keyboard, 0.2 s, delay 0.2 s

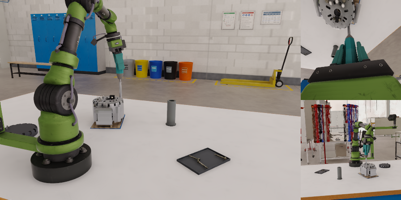R -140 130 1082, 20 98 8, -34 0 94, 36. Camera 383, 0 26 97, 100 -1 0

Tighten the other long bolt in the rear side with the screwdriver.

> f1 s1 x10
